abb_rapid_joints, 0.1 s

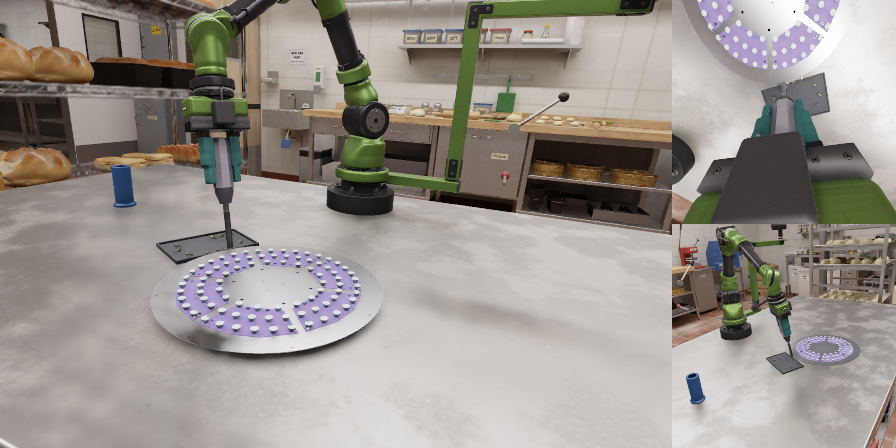R joints 37 22 20 104 -11 62 -97, 403 -105 130, 11 18 -98, 85 -53 0, 30. Camera 933 319 263, -88 -36 -30, -39 92 5
MoveAbsJ [36.6,21.6,19.6,104.0,-11.5,62.0,-96.8], vmax, fine, tool0;
g_MoveTo 30.4;

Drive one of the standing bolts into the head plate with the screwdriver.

MoveAbsJ [36.7,21.5,19.7,104.0,-11.5,62.1,-96.8], vmax, fine, tool0;
g_MoveTo 0.2;
